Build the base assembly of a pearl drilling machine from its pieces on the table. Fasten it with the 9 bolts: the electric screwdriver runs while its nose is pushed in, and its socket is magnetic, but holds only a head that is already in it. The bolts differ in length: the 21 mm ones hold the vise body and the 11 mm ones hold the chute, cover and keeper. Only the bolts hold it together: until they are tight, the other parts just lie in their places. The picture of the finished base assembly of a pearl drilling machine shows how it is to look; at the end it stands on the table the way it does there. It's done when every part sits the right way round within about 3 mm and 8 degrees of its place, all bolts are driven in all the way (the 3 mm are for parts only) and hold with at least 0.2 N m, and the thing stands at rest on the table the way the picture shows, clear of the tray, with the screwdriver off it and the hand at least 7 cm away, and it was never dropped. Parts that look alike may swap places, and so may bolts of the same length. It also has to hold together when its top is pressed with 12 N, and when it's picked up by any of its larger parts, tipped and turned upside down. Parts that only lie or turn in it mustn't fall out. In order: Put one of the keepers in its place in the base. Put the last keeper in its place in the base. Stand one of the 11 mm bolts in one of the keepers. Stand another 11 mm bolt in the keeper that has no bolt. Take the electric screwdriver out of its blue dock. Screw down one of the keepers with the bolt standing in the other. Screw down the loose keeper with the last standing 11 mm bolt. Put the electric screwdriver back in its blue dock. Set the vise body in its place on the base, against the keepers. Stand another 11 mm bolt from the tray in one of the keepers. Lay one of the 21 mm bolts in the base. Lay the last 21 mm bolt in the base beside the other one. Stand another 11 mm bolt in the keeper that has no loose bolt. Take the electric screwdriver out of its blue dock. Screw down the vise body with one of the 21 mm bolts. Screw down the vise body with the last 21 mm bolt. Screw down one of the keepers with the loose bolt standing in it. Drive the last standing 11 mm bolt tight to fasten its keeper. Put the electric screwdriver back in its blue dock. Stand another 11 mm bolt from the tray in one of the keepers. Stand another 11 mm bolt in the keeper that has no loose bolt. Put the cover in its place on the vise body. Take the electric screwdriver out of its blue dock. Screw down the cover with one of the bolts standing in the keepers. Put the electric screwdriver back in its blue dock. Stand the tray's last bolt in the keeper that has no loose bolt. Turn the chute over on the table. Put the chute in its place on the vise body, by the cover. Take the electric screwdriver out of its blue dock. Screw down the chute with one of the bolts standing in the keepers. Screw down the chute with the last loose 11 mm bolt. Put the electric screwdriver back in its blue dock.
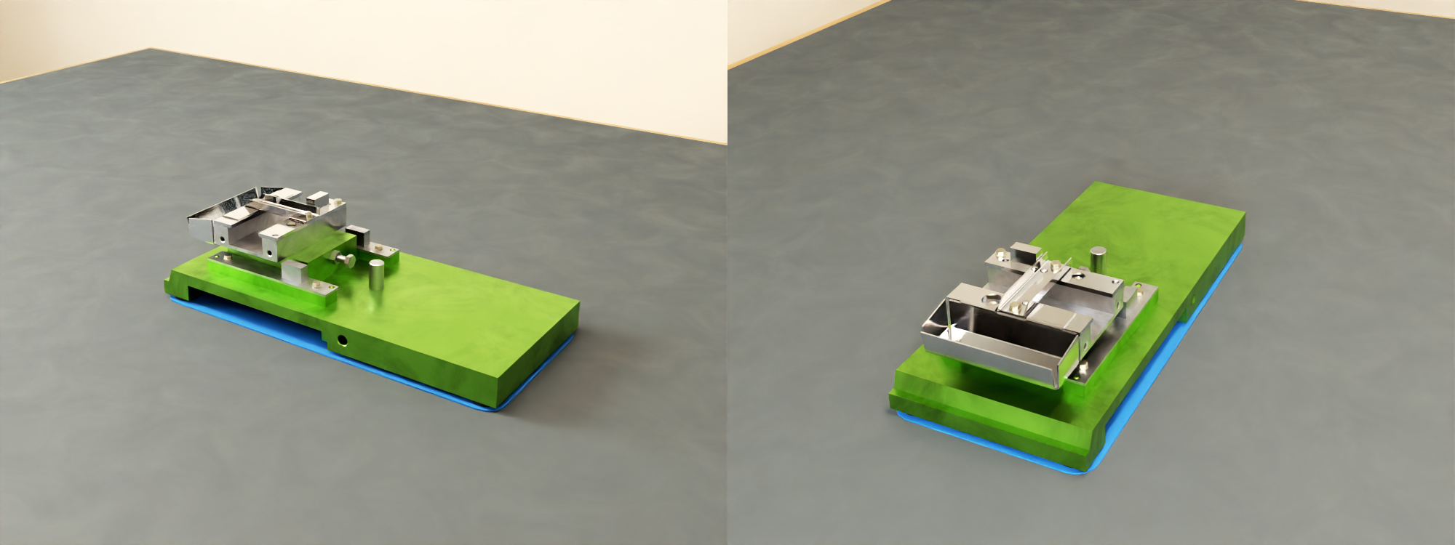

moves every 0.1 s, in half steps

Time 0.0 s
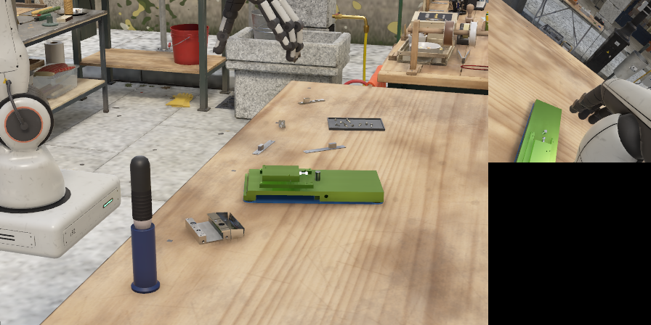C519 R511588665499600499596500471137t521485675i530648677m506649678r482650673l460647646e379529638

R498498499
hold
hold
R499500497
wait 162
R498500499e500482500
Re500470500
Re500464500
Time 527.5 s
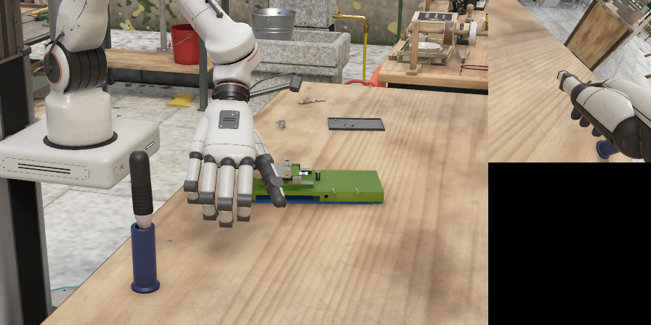C519 R502639568499600500492500400000t592636613i533614649m507619658r481611650l455597629e437524668

R493446497
R489426489501496509500
R488420482500492520500
R493424475502486531500
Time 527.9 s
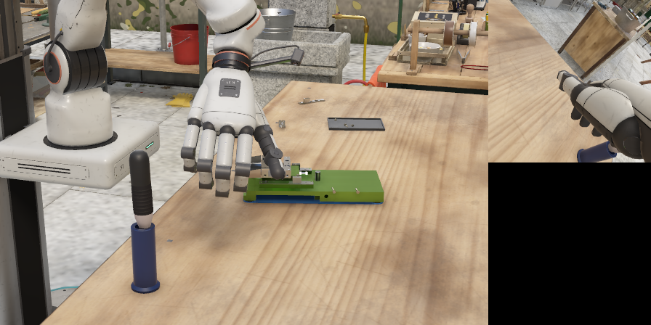C519 R499623565490599500496500400000t592636613i533614649m507619658r481611650l455597629e435523670

R496440474503482540500
R497460475500480548500
R499472478495478552500
R497484481494476556500
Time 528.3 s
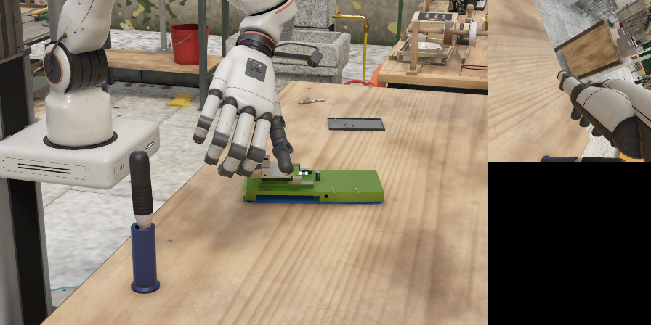C519 R497614559456590495511500401000t592636613i533614649m507619658r481611650l455597629e442527665

R490496487491476557500
R485506489489474556500
R482510490486474555500
R474516494484476554500
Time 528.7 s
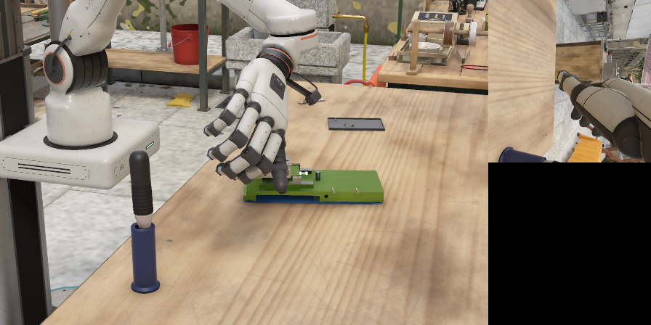C519 R491614556426564478529500404000t592636613i533614649m507620658r481611650l455597629e450532663

R469522496483476551500
R463526495482478549500
R461528494482480542500
R460526492487484531500
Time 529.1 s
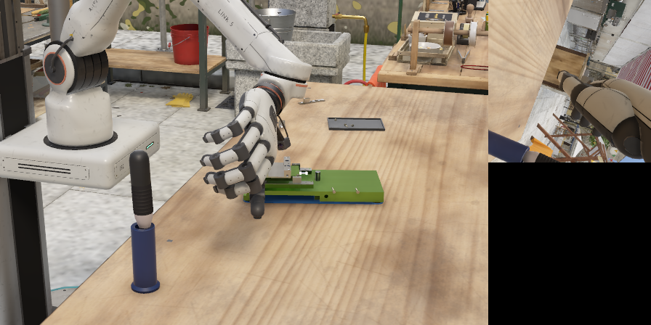C519 R483618553415534459543500410000t592636613i533614649m507620658r481611650l455597629e453534663

R457522488491490522500
R469514491495494513500
hold
hold
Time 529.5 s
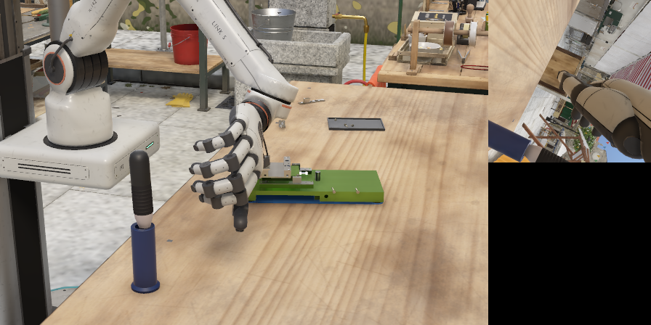C519 R478620551414525455547501412000t592636613i533614649m507620658r481611650l455597629e453535662

hold
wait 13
R496498500
R479504493
R458512482
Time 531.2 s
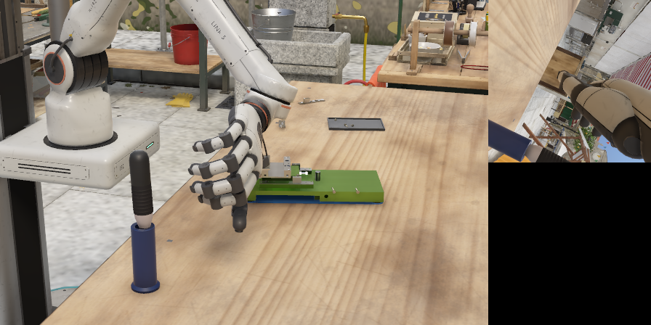C519 R477620551414525455547501411000t592636613i533614649m507620658r481611650l455597629e452535661

R445516475
R444516474
R445516477
R445516477
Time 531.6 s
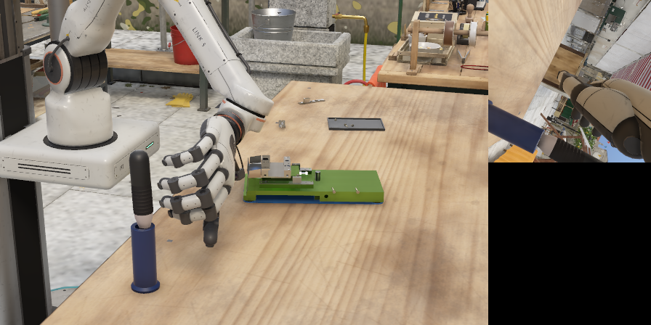C519 R465625545414525455546501411000t592635613i533614649m507620658r481611650l455597629e448534658

R442516482
R441516490
R444512505498500499500
R455506518
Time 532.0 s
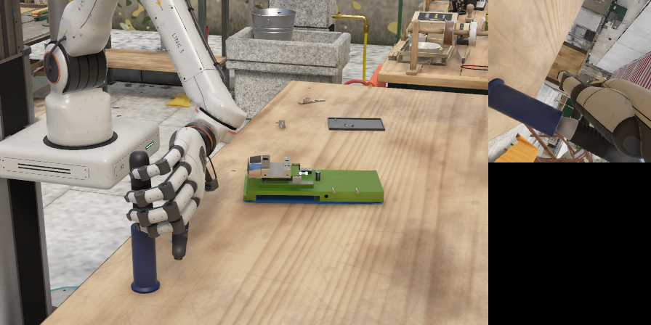C519 R453628543414525455546500411000t592636613i533614649m507620658r481611650l455597629e444533657

R468502524
R481498520
R488498512
R495498507
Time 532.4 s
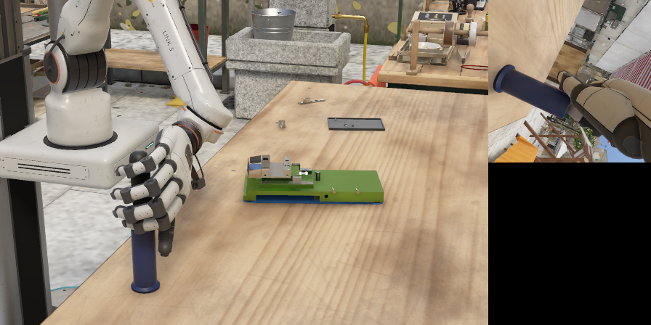C519 R448629547415525455547500412000t592635613i533614649m507620658r481611650l455597629e441530659

hold
hold
hold
hold
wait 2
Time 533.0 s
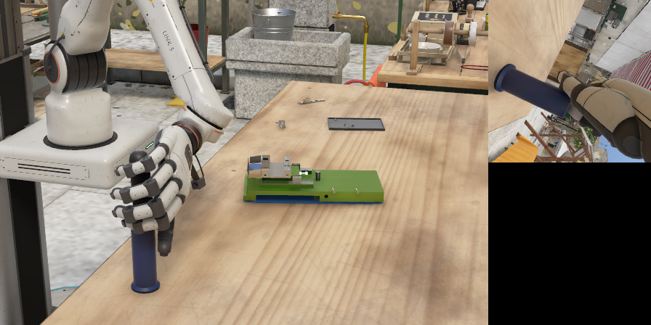C519 R448629547414525455546500411000t592635613i533614649m507620658r481611650l455597629e441530659

Ri499482490m500480489r501481489l502485490
hold
Ri500483489m500481488r501482488l501495497
Ri500500501m500484486r501485486l499508506
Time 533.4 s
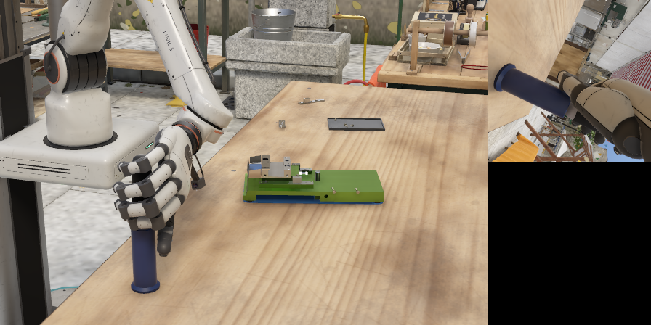C519 R447629547414525455546500411000t592635613i532598640m507599646r482591639l457584621e441530659

Rm500486485r501487485
Rm500488484r500489485
Rm500491484r500492484
Rm500500501r500492484
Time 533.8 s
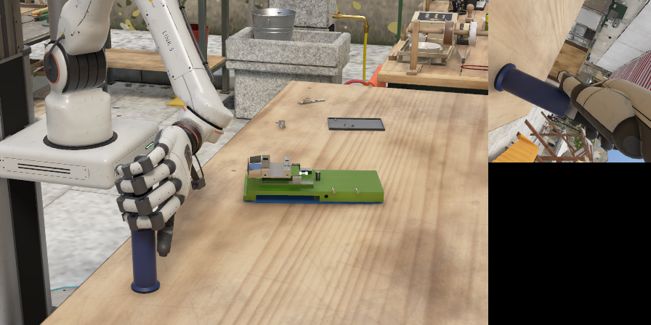C519 R447629547414525456546500411000t592636613i532600642m507582627r483576618l456592627e441530659

Ri500496497m500499499r500500499l501495496
Rt497502499i500495497m500499498r500499499
Rt495503499i500495496m500498497r500499498l501495497
Rt494503499i500494496m500498496r500499498l500496497
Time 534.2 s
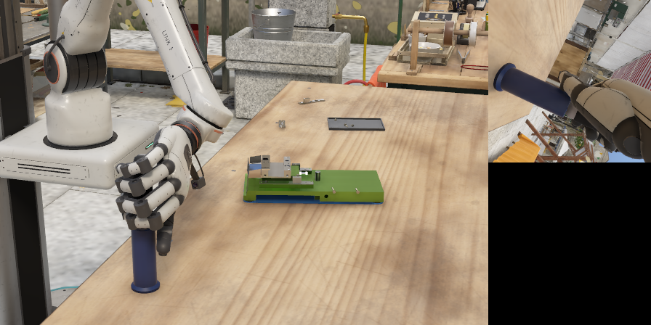C519 R447629547414526456546501411000t589637613i532595639m507581627r483573613l457587623e441530659

Rt494503499i500494495m500497496r500499497l500495497
Rt494502499i500494495r500499497l500496497
Rt494502499i500495496m500498496l501497497
Rt495502499m500498496r500499497
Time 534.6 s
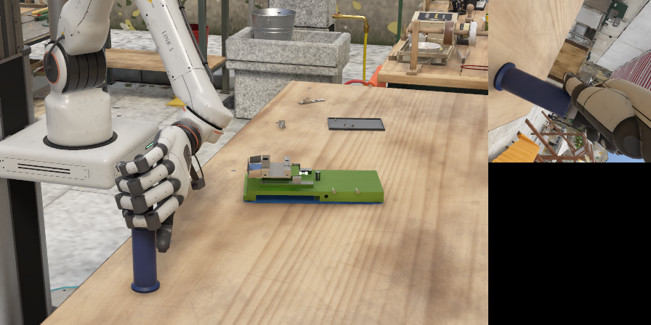C519 R447629546414525456546500411000t581640611i532591636m507578624r483571610l457582619e441530658

Rt496501499
R501498503502498501500t497501499i500497497m500498497r500499497l500499499
R500498500503498499500i500497497m500498497
R500498500503498499500i500497497m500498496r500499497l500499499
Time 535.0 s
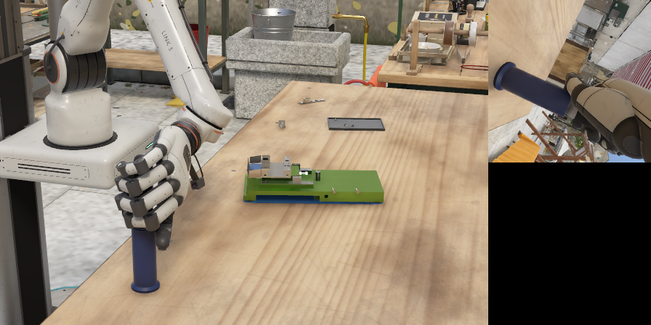C519 R447629546414526456545501411000t577642610i532589635m507576622r483569608l457581618e441530658

R502498501503498499500i500497497l500499499
R502498501503498499500i500497497m500498496r500499497
R502498501503498499500i500497497l500499499
R502496501i500497497m500498496r500499497l500499499
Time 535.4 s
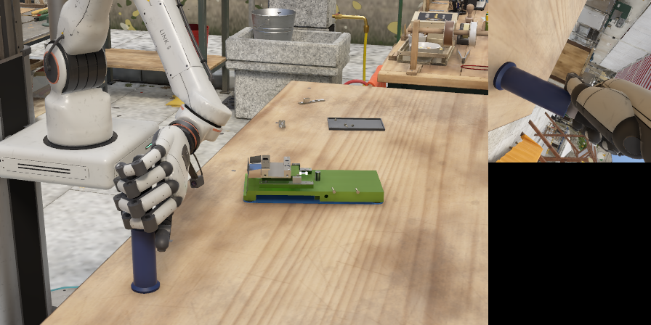C519 R447629545414527457545503411000t577642610i532587634m507574620r483568606l457580617e441530658

R500496500503498499500i500497497l500499499
Ri500497497m500498496r500499497l500499499
R500496500503498499500t503499501i500497497l500499499
R500498500t507497502i500497497m500499496r500500497
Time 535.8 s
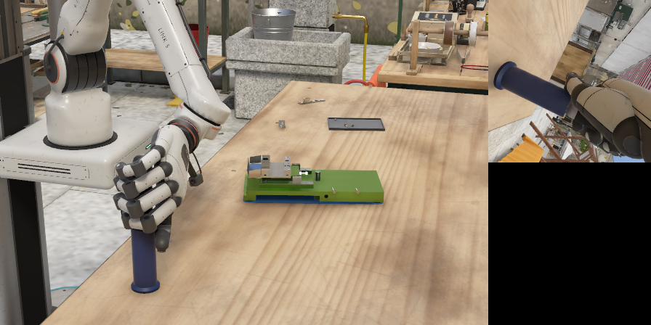C519 R446629545414528457546504411000t578642610i532584632m507571617r483566603l457579615e440530659

R502498501503500499500t510496503m500499496r500500497l500499499
R502498501t511495502i500497497m500499496
Rm500499496r500500497l500499499
Ri499497497m500499496r500500497
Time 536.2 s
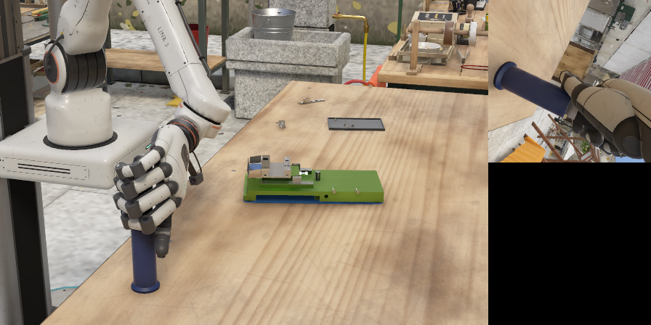C519 R446629545414528457546505411000t588638612i532582631m507569615r483565601l457578614e440530658

Rm500499496l501499499
Ri500497497m500499496r500500497
Rt501499501m500499496l500499499
Ri500497497m500499496r499500497l500499499
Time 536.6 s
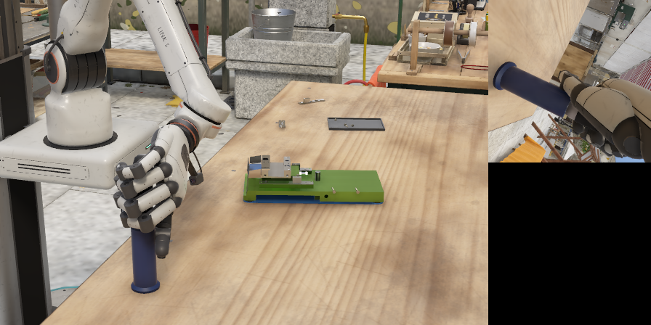C519 R446629544414529457546505411000t591637612i532579630m507567613r484563599l458577613e440530658

Rm500499496l500499499
Ri500497497m500499496r500500497l500499499
Ri500497497m500499496l500499499
Rm500499496r500500497l500499499
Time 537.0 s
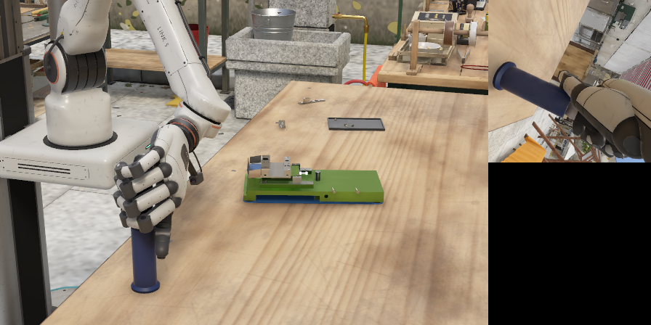C519 R446629544414529458546505411000t591636613i531577628m507565611r484562597l458576612e440530658

Ri500497497l500499499
Ri500497497m500499496r499500497l500499499
Rl500499499
Ri500498497m500499496r500500497l500499499
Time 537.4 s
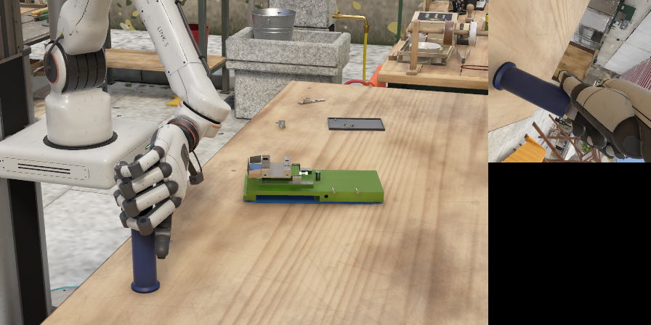C519 R446629544414529458546505411000t591636613i531574627m507563609r483561596l458574611e440530658

R500492504i500498497m500499496l500499499
R497472501i500498497l500499499
R496454498i500498497m500499496r500500497l500499499
R496444498i500498497m500499496
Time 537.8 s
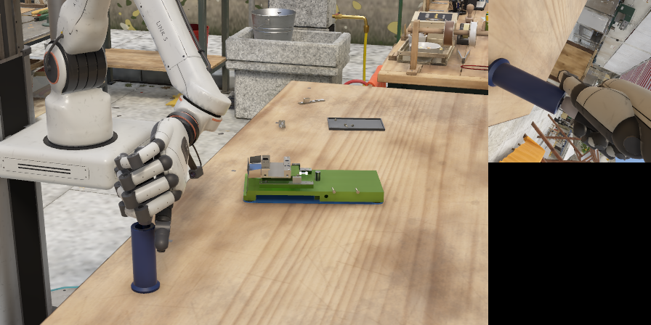C519 R447624544414528457546506411000t591636613i531572624m507561605r483560595l458573609e438528660

R496444498t497501500i500498497l500499499
R496446498t493503499i500498497m500500496r500500497
R498446499t493503499i500498497m500500496l501499499
R500444500499500497500t492504499i500498497l501499499
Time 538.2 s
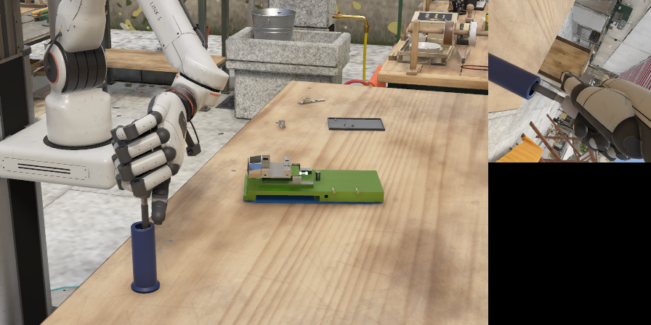C519 R446614544414528457546506412000t586638612i531570621m507560602r484558593l458572608e434524665

R502444501t493503499i500498497m500500496r499500497
R498446499i500498497l500499499
R496450500t497501499i500498497m500500496l500499499
R496454500i500498497r500500497l500499499
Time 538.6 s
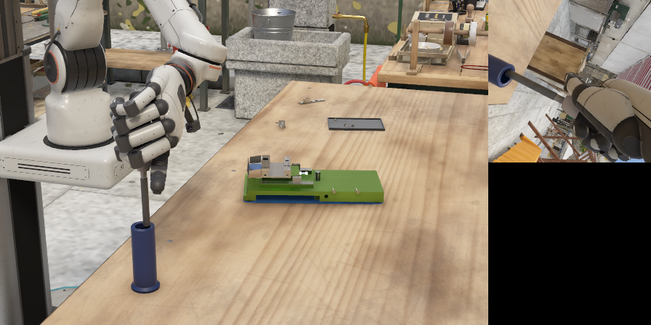C519 R446602543414528457546505412000t579641611i531567617m507558599r483557591l459571607e431522670

R497462501t503499500i500498496m500500496l500499499
R499478502t507497502l500499499
Rt511495502i500499496m500500496r500500497l500499499
Rt510495502i500499496l500499499
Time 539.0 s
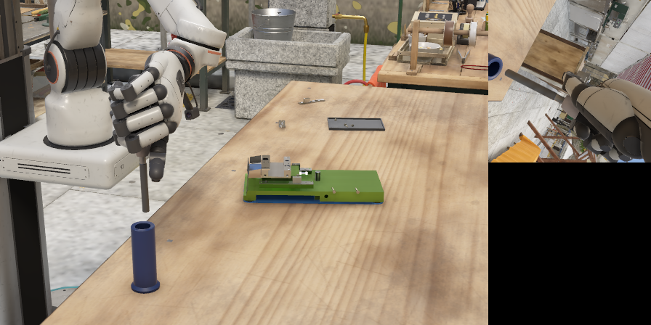C519 R446597543414529457546505412000t585639612i531565614m507557596r483556589l459570606e429521671

Rm500500496l500499499
Ri500499496r500500497l500499499
Rm500500496l500499499
Ri500499496l500499499
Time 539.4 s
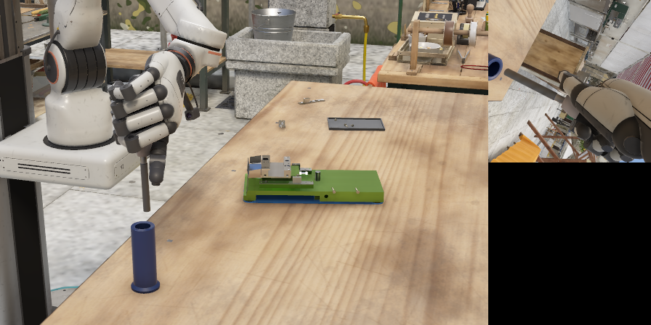C519 R446597543414528457546505411000t591636613i531563611m508556593r484555587l459568605e429521671

Rm500500496r499500497l500499499
Ri500499496l500499499
R497496501501500498500m500500496l500499499
Ri500499496r500501497l500499499
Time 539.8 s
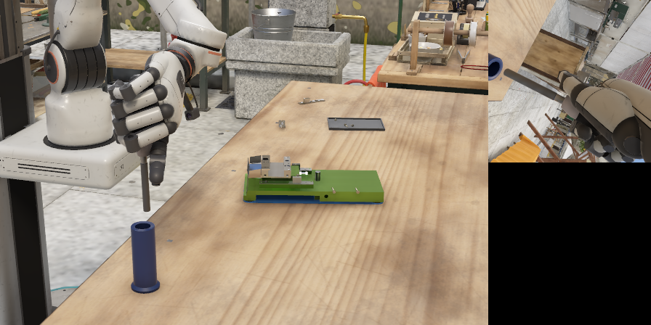C519 R446597543414528457546505412000t591636613i531561609m508555591r483554586l459567603e429521671

Rm500500496l500499499
Ri500499496r500501497l500499499
Rl500499499
Ri500499496m500501496l500499499
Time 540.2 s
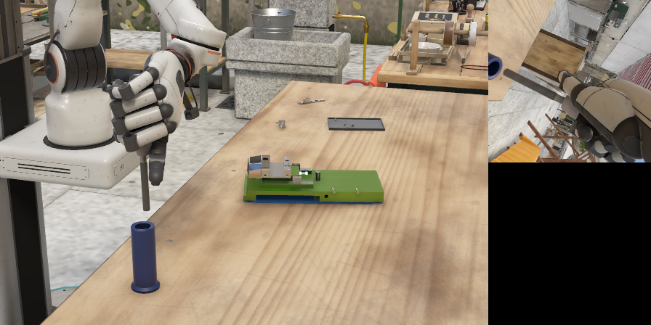C519 R445597543414529457546505411000t591636613i531560608m508554589r484554585l459566602e429521671

Rr500501497l501499499
Ri500499496l501499499
Rl500499499
Ri500499496m499501496r499501497l500499499
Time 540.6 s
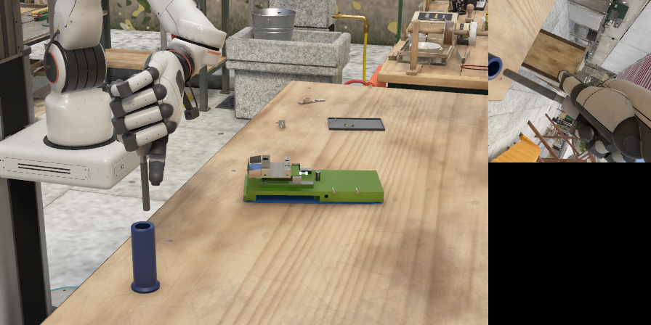C519 R445597543414529457546505411000t592636613i531558606m508554588r484553584l459564601e429521671

Rl500499499
Ri500499496l500499499
Rr500501497l500499499
Ri500499496l500499499
Rm500501496l500499499
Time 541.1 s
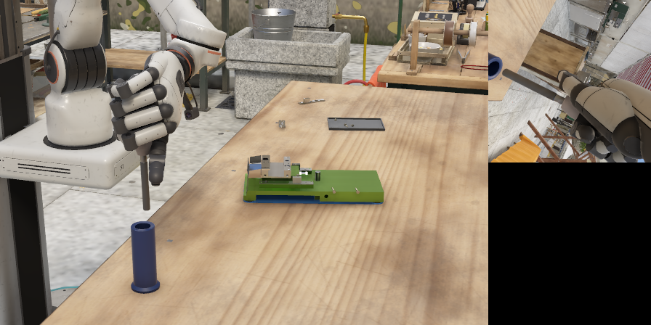C519 R445597543414529457546505411000t592636613i531556603m507553587r484553583l459563599e429521671

Ri500499496l500499499
Rl500500499
Rl500500499
Ri500500496l500500499
Rl500500499
Rl500500499
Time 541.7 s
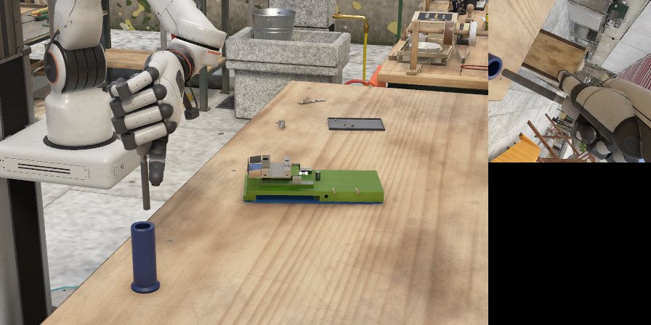C519 R445597543414529457546505411000t592636613i531556601m507553586r484552583l459562597e429521671

Rm500501496r499501497l500500499
Rl500500499
Rl500500499
Ri500500496l500500499
Rl500500499
Rl500500499
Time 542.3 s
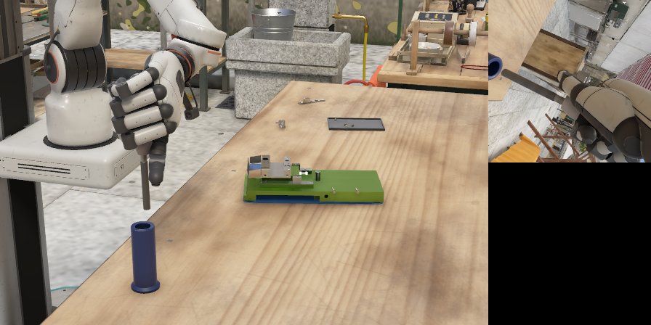C519 R445597543414529457546505411000t593635613i531555600m507553585r483552582l459562595e429521671

Rl500500499
Ri501500496l500500499
Rl500500499
R501498503l500500499
R519492506503500497500l500500499
R542484513507498494500l500500499
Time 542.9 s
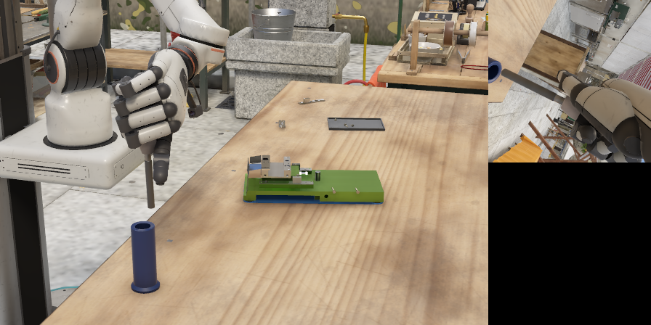C519 R448596543415530457546506412000t593635612i531555600m508553585r483552582l459562594e430521671

R564486518513496490500i500500496l500500499
R577492519521494487500l500500499
R579502518526492485500l500500499
R577510517528492486500l500500499
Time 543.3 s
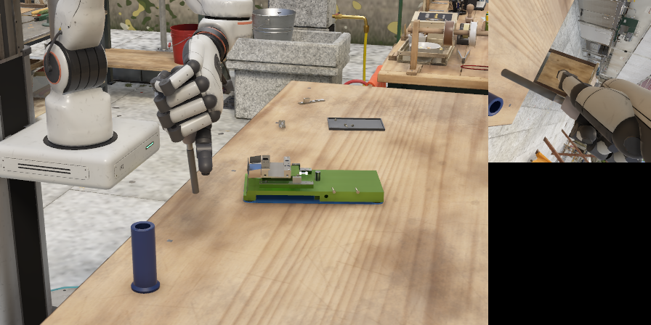C519 R465597547420543459552515416000t593635612i531555599m508553585r483552582l459562593e432521672

R577516519530492486500
R578520522531492487500l500500499
R577524524531492487500
R577528528531492487500l500500499
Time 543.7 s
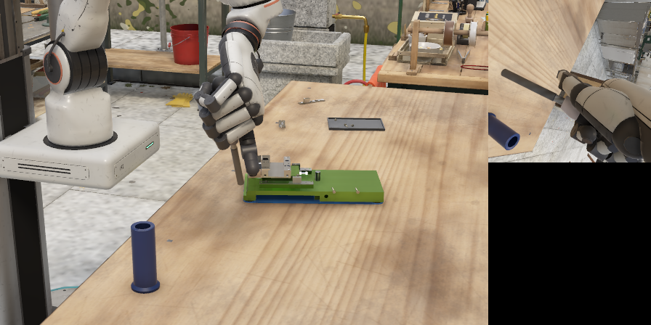C519 R483603552425557466558530424000t593635612i531555599m508553585r483552582l459562593e438525668

R578534535532492490500
R577536539534492492500l500500499
R577540543534492492500
R578542548533494494500
